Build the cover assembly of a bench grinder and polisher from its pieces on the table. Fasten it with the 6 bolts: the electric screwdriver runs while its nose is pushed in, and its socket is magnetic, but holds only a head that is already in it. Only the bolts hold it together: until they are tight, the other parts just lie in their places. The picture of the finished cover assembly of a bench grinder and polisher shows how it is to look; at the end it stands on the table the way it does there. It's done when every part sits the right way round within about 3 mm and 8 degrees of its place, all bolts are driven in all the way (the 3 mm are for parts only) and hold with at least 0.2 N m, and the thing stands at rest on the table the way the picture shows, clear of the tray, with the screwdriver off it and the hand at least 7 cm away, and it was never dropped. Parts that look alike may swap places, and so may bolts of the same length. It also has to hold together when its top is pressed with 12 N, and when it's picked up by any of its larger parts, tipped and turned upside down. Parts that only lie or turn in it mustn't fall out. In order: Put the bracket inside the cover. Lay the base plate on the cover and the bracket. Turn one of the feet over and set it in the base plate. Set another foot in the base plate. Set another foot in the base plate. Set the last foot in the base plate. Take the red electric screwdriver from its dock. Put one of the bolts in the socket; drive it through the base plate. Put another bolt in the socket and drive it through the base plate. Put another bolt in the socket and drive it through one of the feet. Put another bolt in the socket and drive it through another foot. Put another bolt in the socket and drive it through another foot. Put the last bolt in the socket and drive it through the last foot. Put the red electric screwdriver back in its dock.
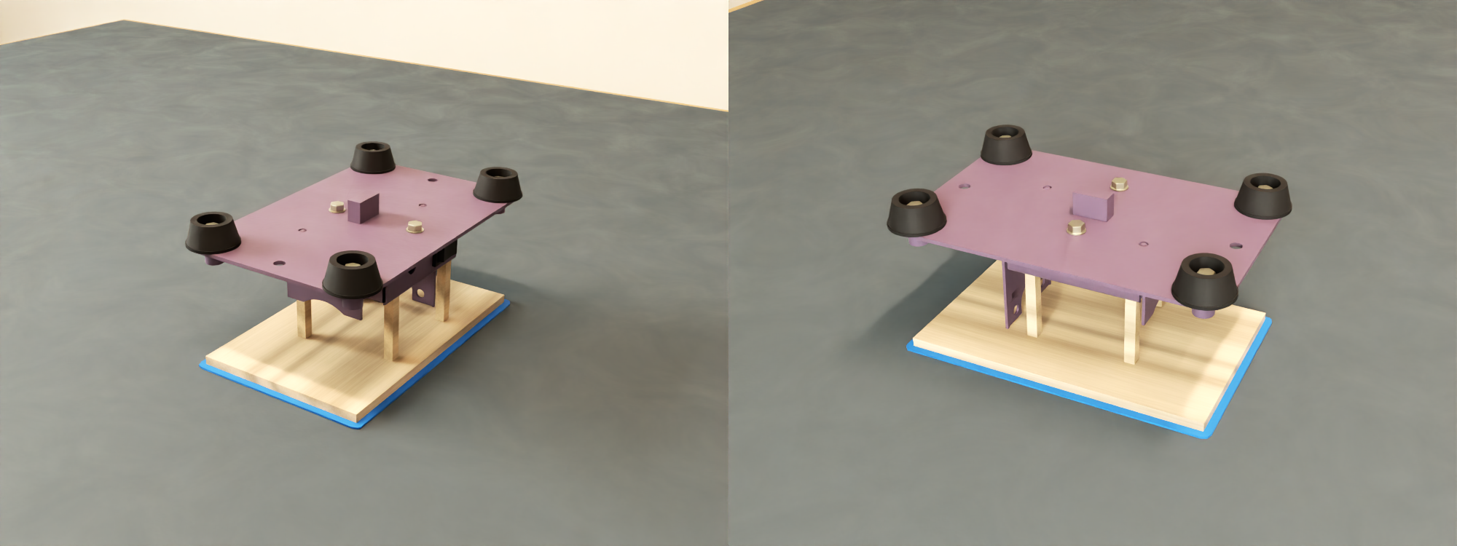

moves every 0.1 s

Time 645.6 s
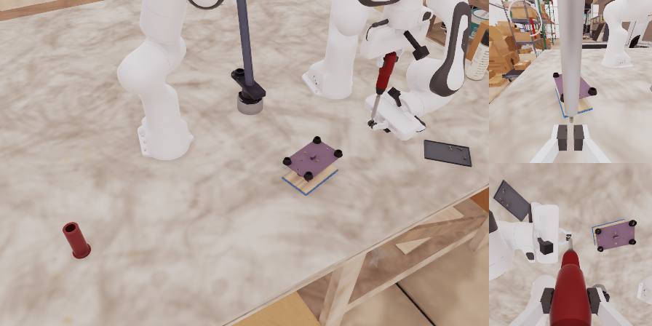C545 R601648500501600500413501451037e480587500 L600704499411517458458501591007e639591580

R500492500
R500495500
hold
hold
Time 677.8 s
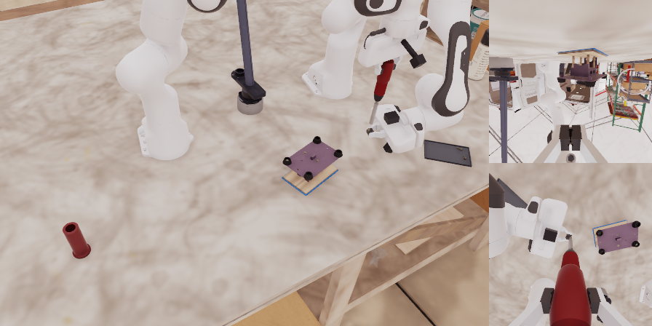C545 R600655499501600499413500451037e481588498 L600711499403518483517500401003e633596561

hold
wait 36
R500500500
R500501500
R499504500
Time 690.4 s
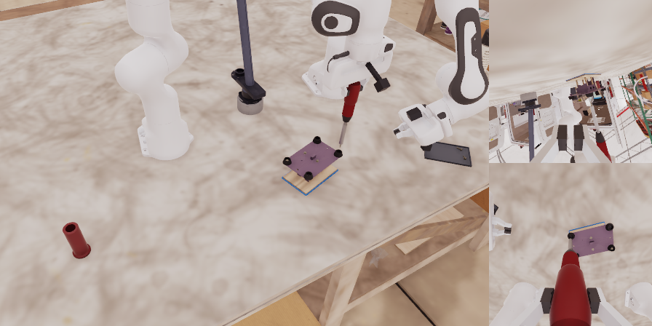C545 R576663484500600499413500451037e462578504 L625716503414549488501476403009e631592564

R499504499 L526505504492506484500
R500502499 L526505503493507485500
L525506503493507485500
L526505502493508484500
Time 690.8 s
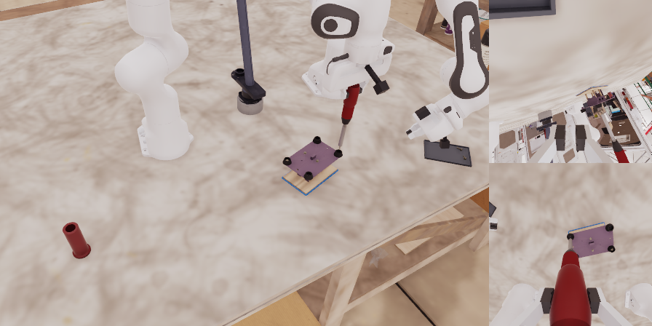C545 R575664483500600499413500451037e462578503 L637718505425566489484467407011e628590566

L527504503494508484500
L527504503494509485500
L527505503495509485500
L527505503495509484500
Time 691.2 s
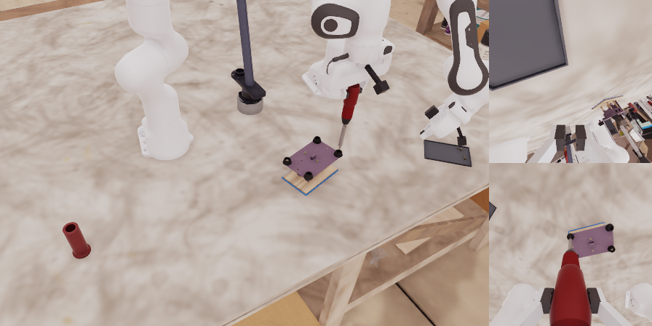C545 R576664483500600499413500451037e462578503 L649720506441580493464465414011e627588567

L527505503495510485500
L527505503496510485500
L527505502497510485500
L527504503497511485500
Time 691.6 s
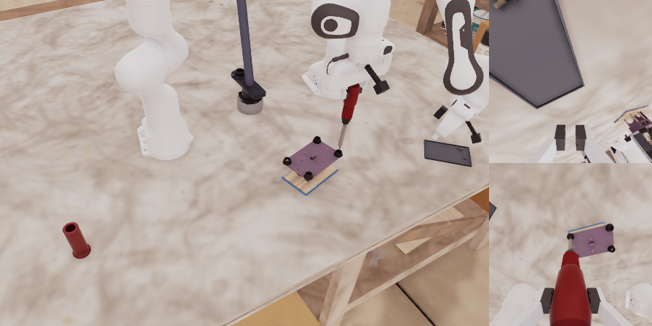C545 R576664484500600499413500451037e462578503 L661722508459591495443471423011e626588567

L527505503498511485500
L527505502499511485500
L527505502499511485500
L527505502499512485500
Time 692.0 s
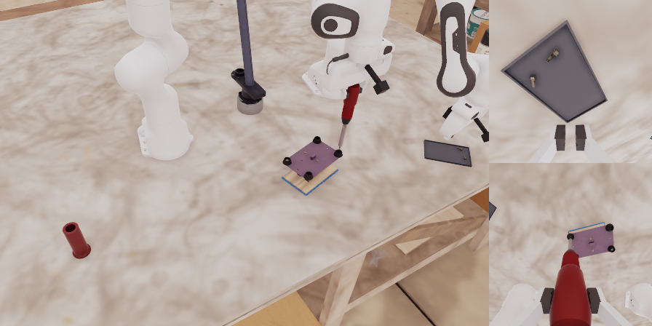C545 R576664484500600499413500451037e462578503 L672724509477597498428482433011e626589566

L526505502499512486500
L524505502499510487500
L521504502500508489500
L515503501500506492500
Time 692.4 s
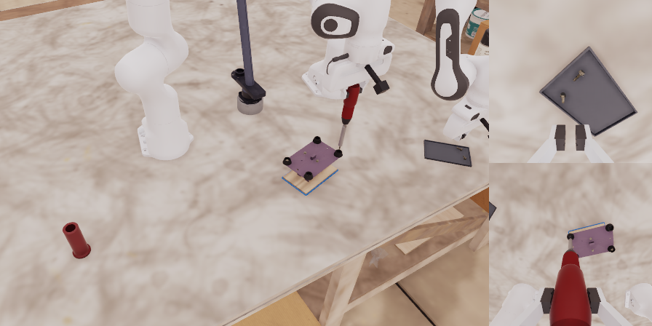C545 R576664484500600499413500451037e462578503 L683726510497600500415497447011e627590564

L509502500499504495500
L505501501
L501501501500500499500
hold
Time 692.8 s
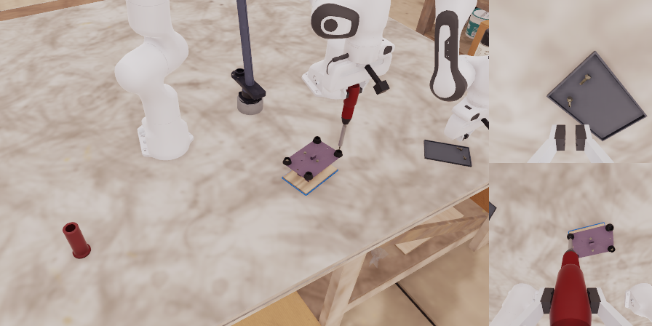C545 R576664483500600499413500451037e462578503 L685726510500600500414500449011e627591563

hold
hold
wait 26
R500500500
R500503500
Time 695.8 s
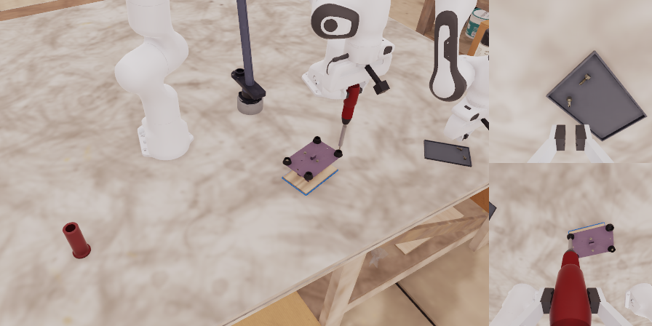C545 R576664483500600499413500451037e462578503 L685726510500600500414500449011e627591563

R500506501
R500507501
R500507500
R500506500
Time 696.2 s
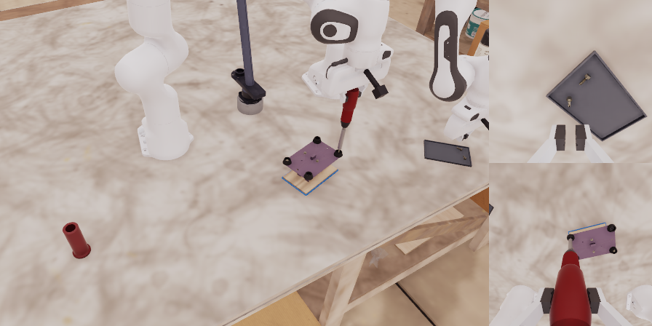C545 R576668484500600499413500451037e463578503 L685726510500600500414500449011e627591563

R500505500
R500503500
R500504500
R499505500
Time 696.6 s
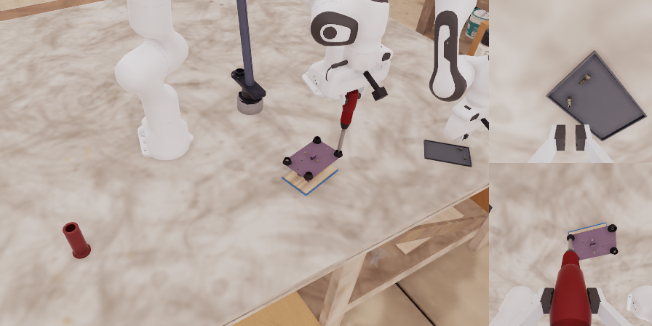C545 R576669484500600499413500451037e464579503 L685726510500600500414500449011e627591563

hold
R500504500
hold
hold
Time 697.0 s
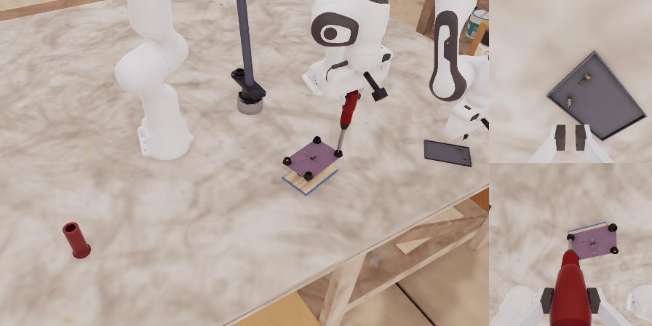C545 R576669484499600500413500451037e464579502 L685726510500600500414500449011e627591563

hold
hold
hold
R499502499
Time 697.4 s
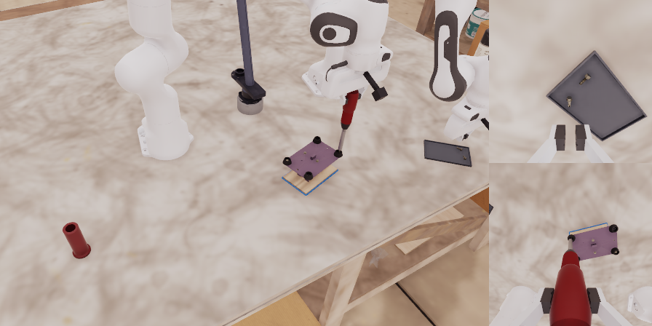C545 R576669484501600500413500450037e464579502 L685726510500600500414500449011e627591563

R498500499
R498498498
R498497498
R499499498
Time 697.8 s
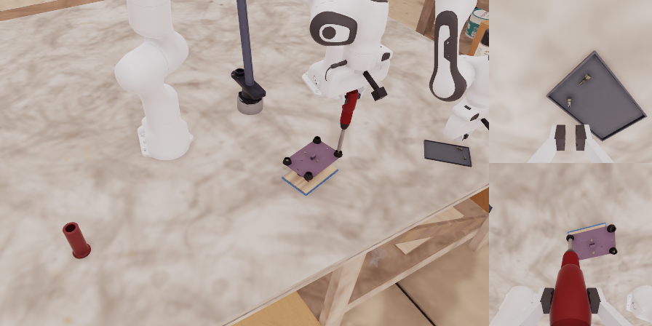C545 R575668483500600499413500451037e463578503 L685726510500600500414500449011e627591563

R500501500
R500503500
R500504500
R500505500
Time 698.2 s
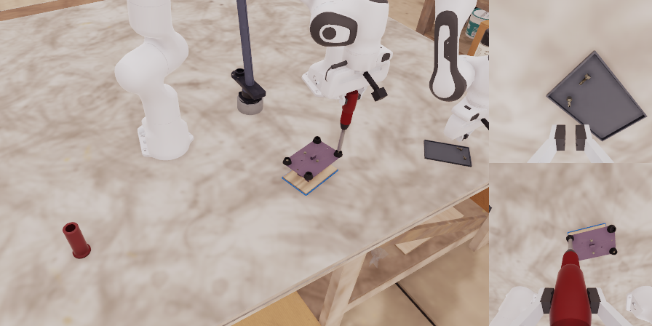C545 R575669483500600499413500451037e464578502 L685726510500600500414500449011e627591563

hold
R499504500
hold
hold
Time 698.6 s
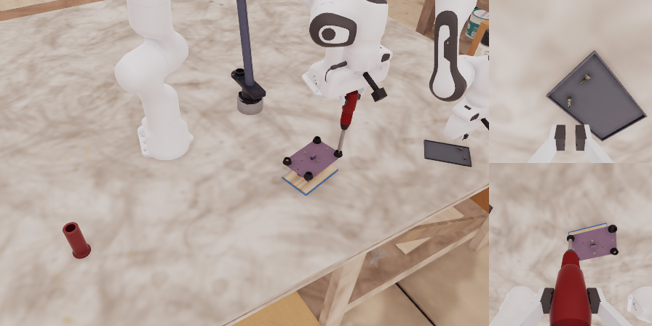C545 R575669483500600500413500451037e464578502 L685726510500600500414500449011e627591563

hold
hold
R501497501
R501496501
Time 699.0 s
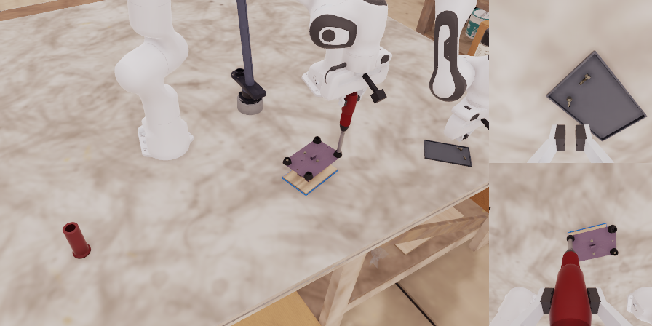C545 R575670483500600499413500451037e464579502 L685726510500600500414500449011e627591563

R501494501
R501492501
hold
R500499500
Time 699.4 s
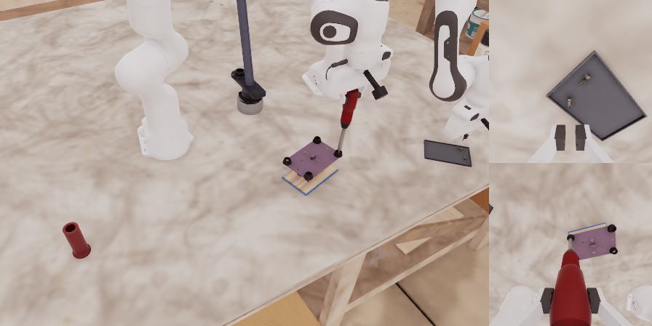C545 R576668484500600499413500451037e464578503 L685726510500600500414500449011e627591563

R500504500
R500504500
R500503500
R500501500
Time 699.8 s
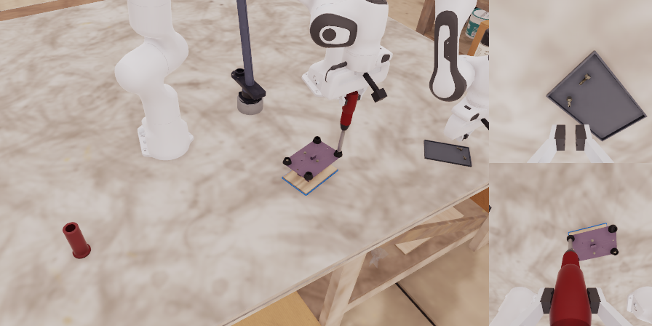C545 R575670484500600499413500451037e464579502 L685726510500600500414500449011e627591563

R500501500
hold
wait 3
R500500500
R500502500
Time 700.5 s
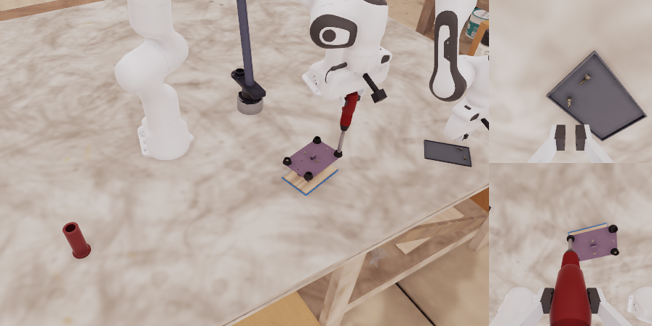C545 R576670484500600499413500451037e464579502 L685726510500600500414500449011e627591563

R500503500
R500503500
R500504500
R500504500
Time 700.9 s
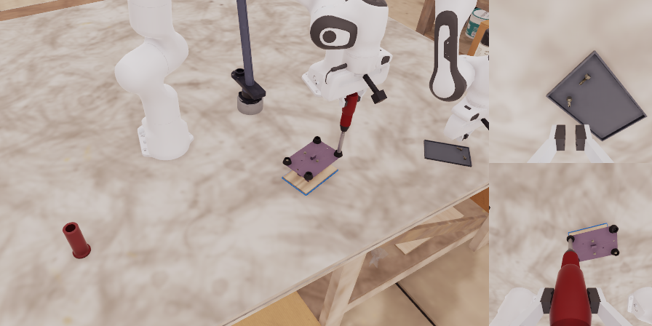C545 R576671483500600499413500451037e465579502 L685726510500600500414500449011e627591563

R500504500
hold
R499504500
hold
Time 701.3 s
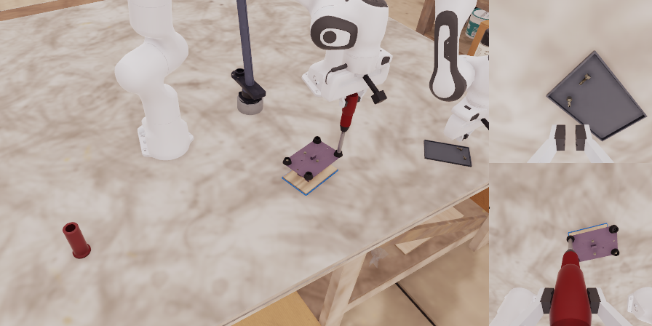C545 R576671483500600499413499451037e465579502 L685726510500600500414500449011e627591563

R500505500
hold
hold
hold
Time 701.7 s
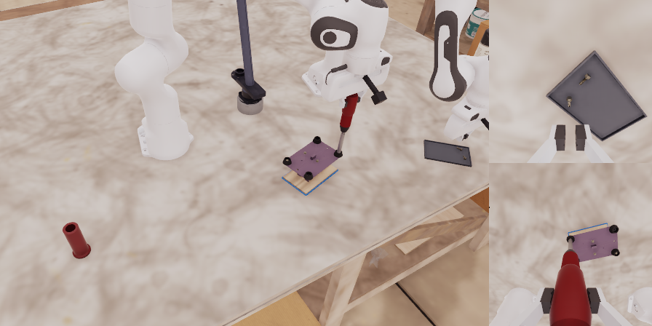C545 R576671483500600499413499451037e465579502 L685726510500600500414500449011e627591563

hold
R499504500
hold
hold
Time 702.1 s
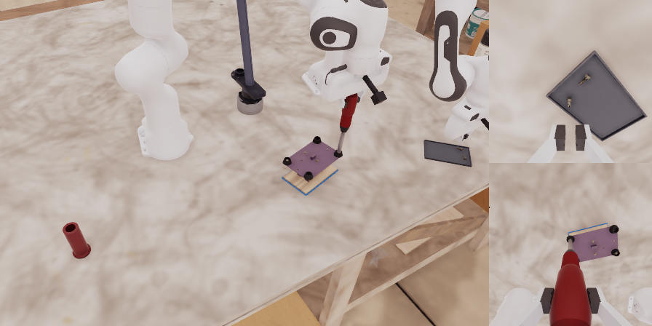C545 R576672484500600499413500451037e465579502 L685726510500600500414500449011e627591563

R500504500
R500505500
hold
hold
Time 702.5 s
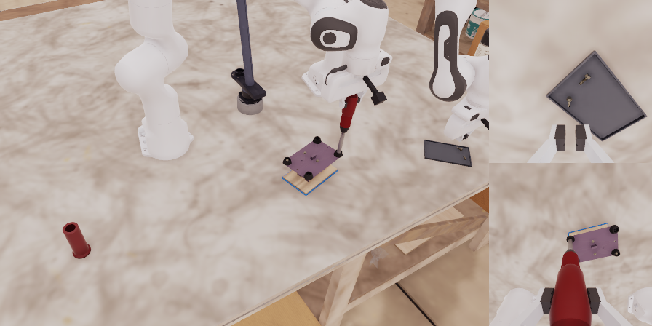C545 R576672483500600499413499451037e465579502 L685726510500600500414500449011e627591563

hold
hold
R499504500
hold
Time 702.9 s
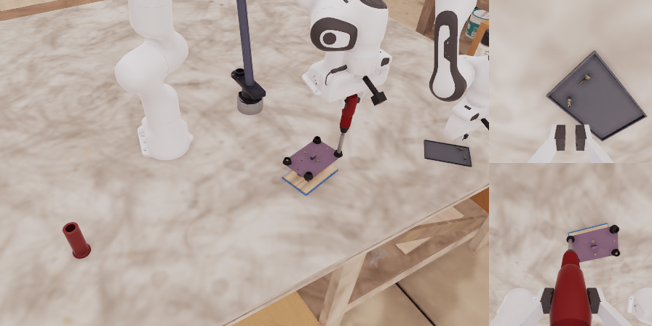C545 R576672483500600499413499451037e465579502 L685726510500600500414500449011e627591563

R500504500
R500504500
hold
R499504500
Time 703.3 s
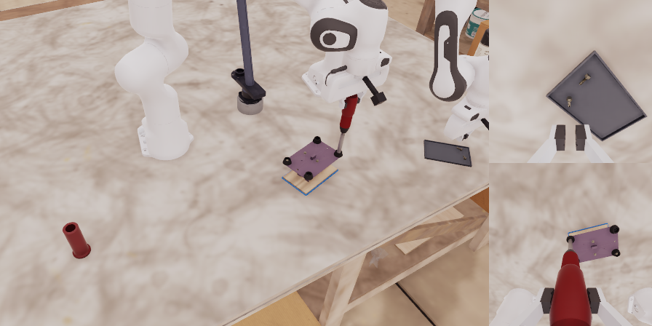C545 R576672483500600499413499451037e465579502 L685726510500600500414500449011e627591563

hold
R500504500
R500504500
hold
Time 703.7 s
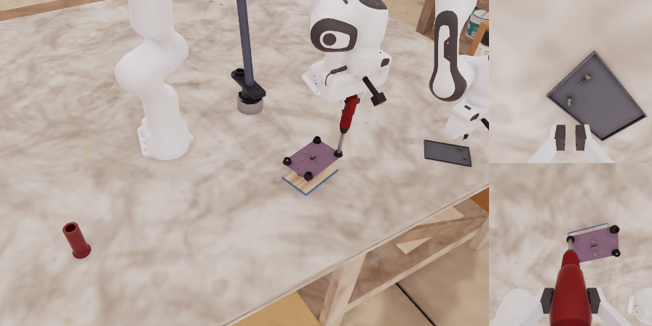C545 R576673483500600499413499451037e465579502 L685726510500600500414500449011e627591563

hold
hold
hold
hold
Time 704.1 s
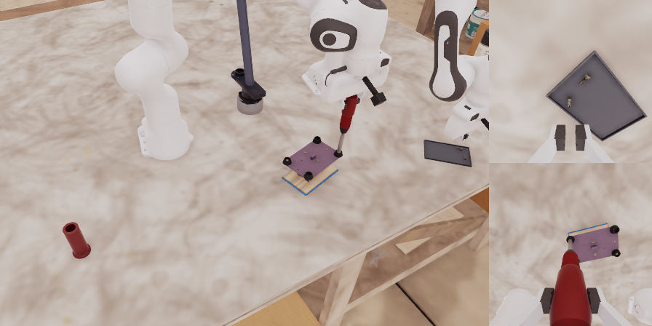C545 R576673483500600499413499451037e465579502 L685726510500600500414500449011e627591563

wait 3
R499502500
R499500500
R500498500
R500495500
